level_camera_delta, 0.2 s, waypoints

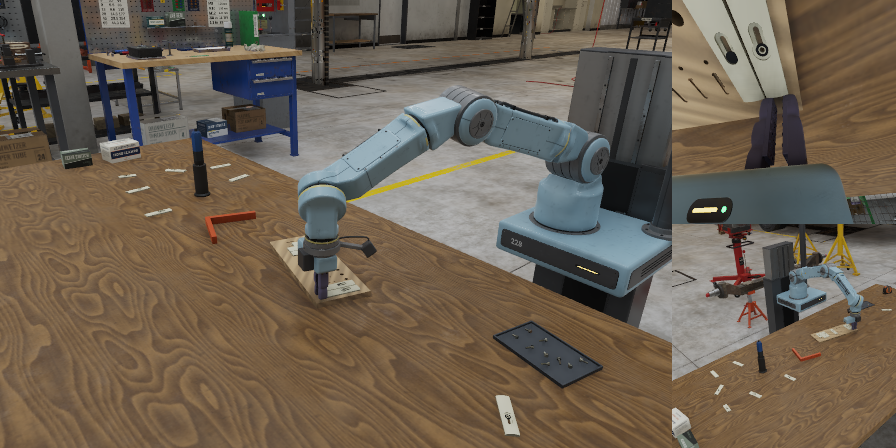R -25 525 877, -1 100 0, 41 0 -91, 8. Base. Camera 551, 0 40 92, 100 0 0

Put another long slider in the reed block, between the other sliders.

R499496499500501501501 B500499500
